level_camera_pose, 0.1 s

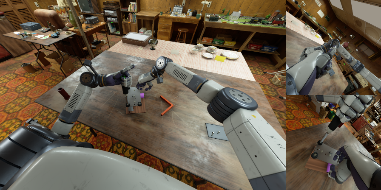R 7 480 453, 1 100 0, -99 0 12, 7, tips 17 32 106, 18 63 107, 6 44 74, -10 40 66, -21 40 59. L -44 317 343, 80 4 -60, -60 4 -80, 0, tips 65 -95 80, 23 -36 62, 5 -31 62, -11 -29 61, -28 -40 72. Base. Head 22 49. Camera 651, 0 76 65, 100 0 0
R502620363501600500401500512007t500500500i500500500m500500500r500500500l500500500 L489579336580504440440504420000t500500500i500500500m500500500r500500500l500500500 B500500500 E500500

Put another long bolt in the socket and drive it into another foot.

R502620363500600500401500513007l499500500 L488579336580505440440504420000i499497497m500495494r500496495l500500499 E499500
